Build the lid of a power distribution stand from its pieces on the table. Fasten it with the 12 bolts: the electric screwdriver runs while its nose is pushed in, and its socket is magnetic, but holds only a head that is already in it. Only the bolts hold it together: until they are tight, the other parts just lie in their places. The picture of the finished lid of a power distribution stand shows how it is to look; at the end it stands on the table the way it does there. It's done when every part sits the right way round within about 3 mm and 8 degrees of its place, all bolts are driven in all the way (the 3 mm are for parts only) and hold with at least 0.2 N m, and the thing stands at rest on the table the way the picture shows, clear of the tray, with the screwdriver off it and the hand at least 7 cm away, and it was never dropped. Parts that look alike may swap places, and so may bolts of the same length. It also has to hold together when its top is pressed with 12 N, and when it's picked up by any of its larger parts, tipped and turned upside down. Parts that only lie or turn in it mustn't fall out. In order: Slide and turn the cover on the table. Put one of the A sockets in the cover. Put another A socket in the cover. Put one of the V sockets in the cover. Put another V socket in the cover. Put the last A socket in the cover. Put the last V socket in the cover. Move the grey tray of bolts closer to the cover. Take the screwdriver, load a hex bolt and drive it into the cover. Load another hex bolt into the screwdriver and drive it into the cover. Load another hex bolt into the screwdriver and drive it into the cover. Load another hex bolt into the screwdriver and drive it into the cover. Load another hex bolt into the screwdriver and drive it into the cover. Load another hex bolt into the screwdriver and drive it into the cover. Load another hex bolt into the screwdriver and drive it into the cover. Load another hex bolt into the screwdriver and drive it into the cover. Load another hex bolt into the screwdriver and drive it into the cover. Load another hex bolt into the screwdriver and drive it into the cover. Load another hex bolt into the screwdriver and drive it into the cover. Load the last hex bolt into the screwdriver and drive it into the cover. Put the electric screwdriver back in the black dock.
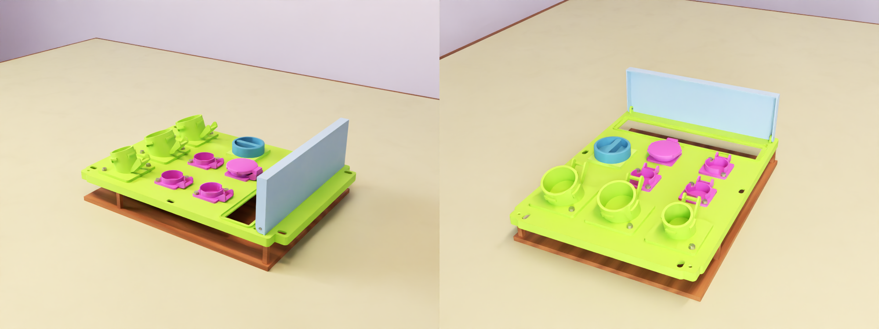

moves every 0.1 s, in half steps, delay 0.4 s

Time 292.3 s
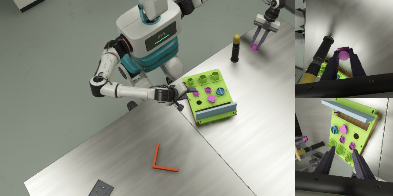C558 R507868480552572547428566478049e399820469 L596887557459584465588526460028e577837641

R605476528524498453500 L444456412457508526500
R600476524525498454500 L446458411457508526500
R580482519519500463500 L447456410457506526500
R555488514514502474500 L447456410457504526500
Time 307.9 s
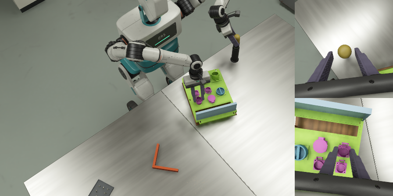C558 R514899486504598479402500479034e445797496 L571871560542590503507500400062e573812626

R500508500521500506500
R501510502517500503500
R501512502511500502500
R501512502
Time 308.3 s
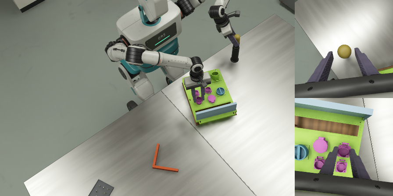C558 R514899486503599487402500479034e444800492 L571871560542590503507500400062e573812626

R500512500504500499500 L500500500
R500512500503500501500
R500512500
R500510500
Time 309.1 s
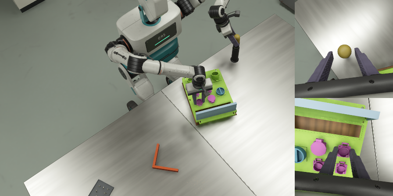C558 R514903486499600500402499479034e445807486 L571871560542590503507500400062e573812626

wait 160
R500504500500500500514
R500504500500500500509
hold
hold
hold
hold
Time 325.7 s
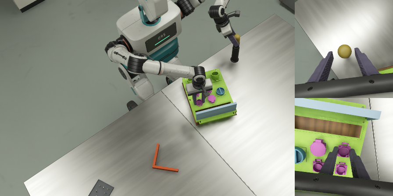C558 R514904486500600500402500479034e445808486 L571871560543590503507500400062e573812626

R500502500
R498486501
R499468503
R492456496500496500500
R484456487498492501540
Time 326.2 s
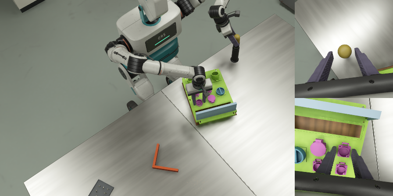C558 R514904486500600500402500479043e445808486 L571871560543590503507500400062e573812626

R466472470497482502540
R446492452495472503540
R431504440494466506540
R427506434494462506540e436516461
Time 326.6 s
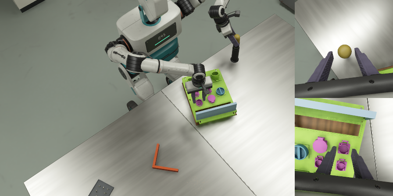C558 R513898485500600500402500478043e443805487 L571871560542590503507500400062e573812626

R424506430493460507528
R422506427494460509500e433520468
R422506430494460509500e431528469
R423506431494460509500
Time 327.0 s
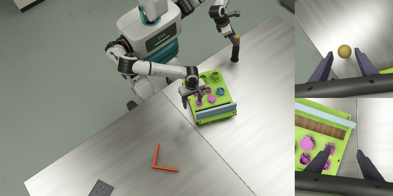C558 R503895476498600496408496460084e433804483 L571871560542590503507500400062e573812626

R423508431495460511500e435526481
R420508431495460511500e432536481
R419510429495460511500
R422508430495462511500
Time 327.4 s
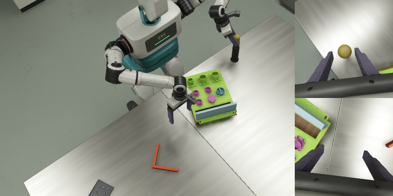C558 R486896460495599491425490434112e417809475 L571871560542591503507500400062e573812626

R424508430496462512500e445530493
R426508429496460512500
R426510429497460514500
R426508429496462515500
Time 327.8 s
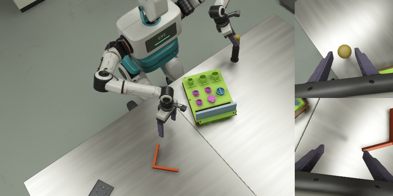C558 R468898445492599485450483415112e402816471 L571871560542590503507500400062e573812626

R424506430496462515500e455532501
R420506431497462514500
R420508431498462516500
R423506431498460516500
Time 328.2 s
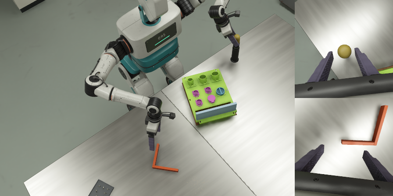C558 R453899431489597480476478406112e390822471 L571871560542590503507500400062e573812626

R423506431498462516500
R423506431497462517500
R423506431498462518500e479524504
R421506432499462517500
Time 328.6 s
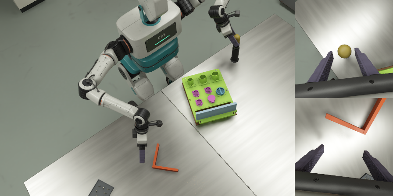C558 R434901414485595474510475404112e381827471 L571871560542590503507500400062e573812626

R420508431499462517500
R420506431499464520500
R422506430499464520500
R422504430499462520500
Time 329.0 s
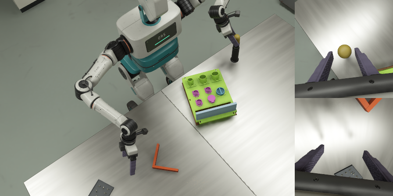C558 R419902401482593469537477410112e376832473 L571871560542590503507500400062e573812626

R424502430499464520500
R428502432500466522500
R442504445501472519500
R457504461499480513500
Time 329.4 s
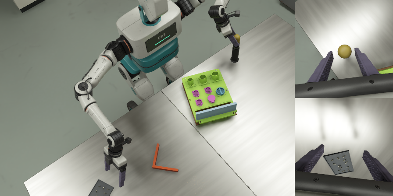C558 R399904384479591463566486427112e374835473 L571871560542590503507500400062e573812626

R480500477499488506500
R494500492
R502500499
R500500500498500501500
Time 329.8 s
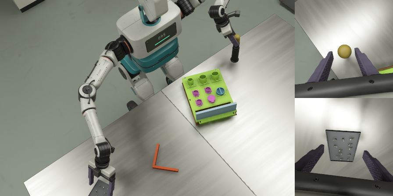C558 R383905370476588459584497446112e379838470 L571871560542590503507500400062e573812626

hold
hold
hold
hold
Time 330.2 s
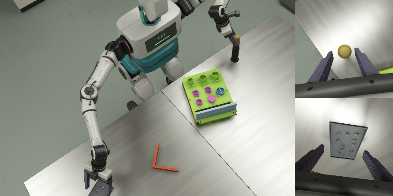C558 R380905367476587457587499450112e380839470 L571871560542590503507500400062e573812626

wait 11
R499510496
R497524488
R494532484
R494530487
R496518491
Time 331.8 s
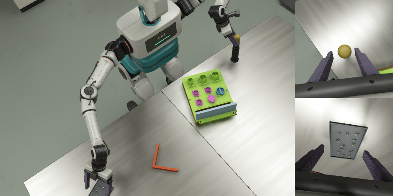C558 R380905367476587457587499450112e380839470 L571871560542590503507500400062e573812626

hold
hold
R500500500500500500472
hold
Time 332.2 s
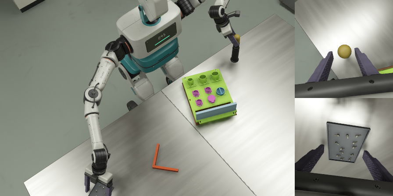C558 R379910365476587457587500450112e384843468 L571871560542590503507500400062e573812626

hold
hold
hold
hold
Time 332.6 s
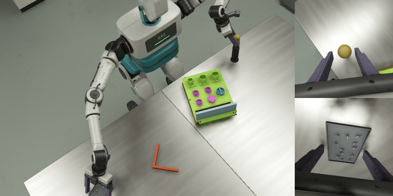C558 R379912364476587457587499450112e385844467 L571871560542590503507500400062e573812626

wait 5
R501500502
R506492508
R510482515500502500500
R513472520
R512466518500502500500
R508472512
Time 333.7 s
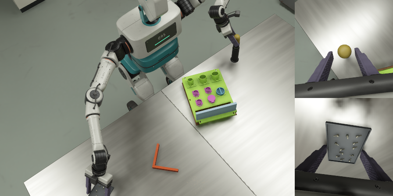C558 R379912364476587457587499450096e385844467 L571871560542590503507500400062e573812626

Re498488501
hold
R502490499498500501500
hold
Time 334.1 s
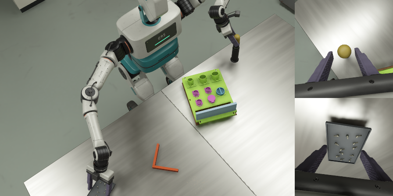C558 R381908368475587458586500449096e381840469 L571871560543590504507500400062e573812626

hold
hold
hold
hold
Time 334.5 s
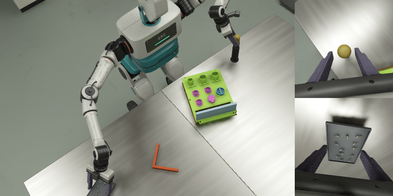C558 R381907368475587458586500449096e381839469 L571871560543590504507500400062e573812626

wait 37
R503494508
R514494524498504501500
R524494544500506500500
R533490557499508498500e459498518
R534492566500510500500
R537492567502510499500
R539490565502510499500
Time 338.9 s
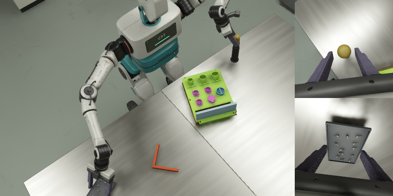C558 R382908370474587458585500448096e378838470 L571871560543590504507500400062e573812626

R539492565500510500500
R540494567500510500500
R539494570500510500500
R539494570500510500500
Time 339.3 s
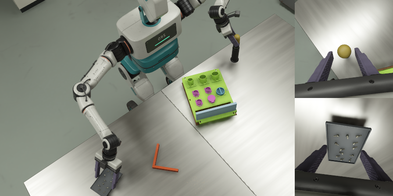C558 R390907383471587460581500442096e371838474 L571871560543590504507501400062e573812626

R537494569502510499500
R537496569502510499500e502492499
R538494568500510500500
R540494567500510500500
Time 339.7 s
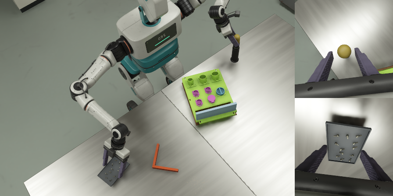C558 R398907398468587462577500436096e367838476 L571871560543590504507500400062e573812626

R541496569501510502500
R541496569501510502500
R542494566500508500500
R542494566502510499500e527486489
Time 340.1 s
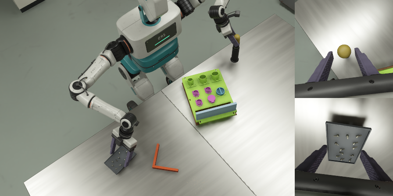C558 R406907412465587464571500430096e367837476 L571871560543590503507500400062e573811626

R540494567502510499500
R540496567501510502500e534482487
R537496567501510502500
R536496565500510500500e540482488
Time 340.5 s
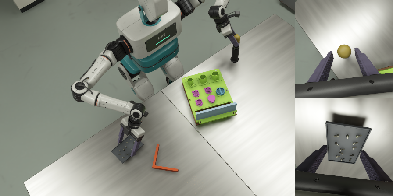C558 R415907427463587467566500425096e371836474 L571871560542590504507500400062e573812626

R537496567500510500500
R537496567500508500500
R537498567501508502500
R534500562501510502500
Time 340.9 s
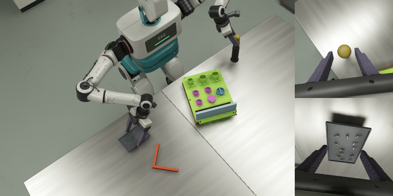C558 R424907441460587471560500420096e378832472 L571871560543590503507500400062e573812626

R526508545500508500500
R516514528
R507516514
R502510506
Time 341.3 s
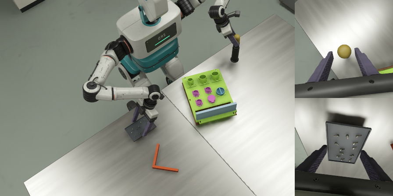C558 R432908455458587473554500416096e388830469 L571871560543590504507500400062e573812626

R498504501
R500498500
hold
hold
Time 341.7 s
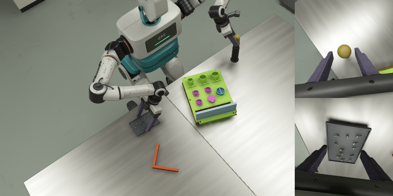C558 R436911462457587475551500414096e394831467 L571871560543590504507500400062e573812626

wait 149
R500500500501500502514
hold
hold
hold
R501496502
R509480506500502500500e508484502
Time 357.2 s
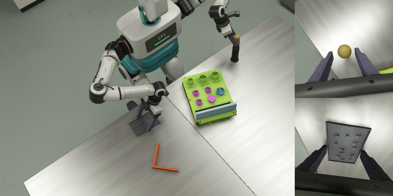C558 R436912462457587475551500414096e394831467 L571871560542590503507500400062e573812626

R516466509499506496460
R511470505499514488460
R499482496498528479460
R489494483498548468500
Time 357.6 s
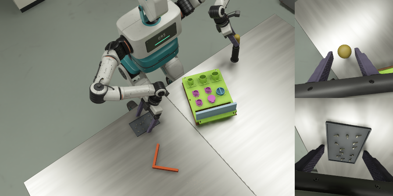C558 R436912462457587475551501414110e395831467 L571871560542590503507500400062e573812626

R483498478499564460460
R482500476503572457460
R484502477507570459460
R487502480511562469460
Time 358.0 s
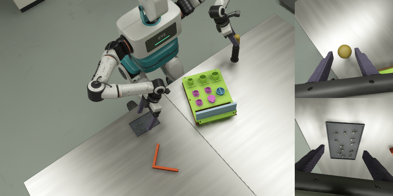C558 R438906463460589478544497410110e391829468 L571871560542590503507500400062e573812626

R490506485510548479460
R494518492504526488470e477508513
R498524497501510494500
R500516500
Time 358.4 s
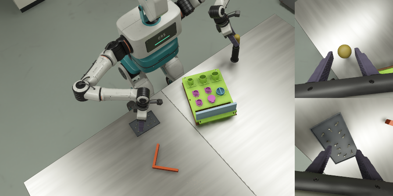C558 R435906459482598493494492401069e371835475 L571871560542591503507500400062e573812626

hold
hold
hold
hold
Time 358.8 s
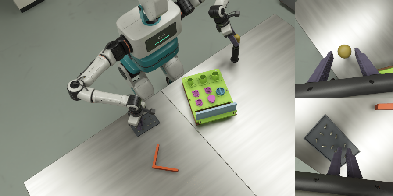C558 R433909456496600502464501407007e365838478 L571871560543590503507500400062e573811626

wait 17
R500502500 L502504499
R499510498500498500500 L507516500
R501518497501496502500 L514530503
R502518499501496502500 L518540502
R501512502500498500493 L520544501
